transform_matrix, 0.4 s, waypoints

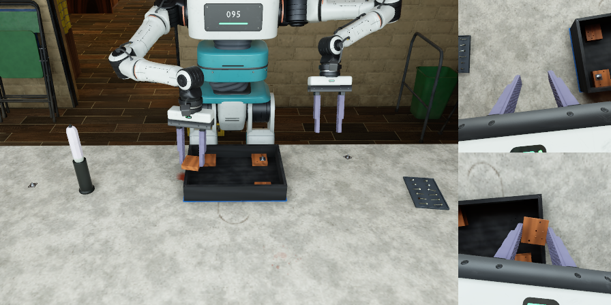R 556 -133 96, 14 -2 -99, -23 -97 -1, 51. L 460 300 151, 42 0 -91, 0 -100 0, 59. Base. Camera 1538 -31 781, -83 1 -56, 1 100 0
right matrix: 0.964 -0.228 0.136 0.556 -0.227 -0.974 -0.022 -0.133 0.138 -0.010 -0.990 0.096; gripper: 0.051
left matrix: 0.908 0.001 0.419 0.460 0.001 -1.000 0.001 0.300 0.419 -0.001 -0.908 0.151; gripper: 0.059
base: 0.000 0.000 0.000

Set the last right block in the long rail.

right matrix: 0.986 -0.011 0.168 0.583 -0.010 -1.000 -0.005 -0.092 0.168 0.003 -0.986 0.068; gripper: 0.041
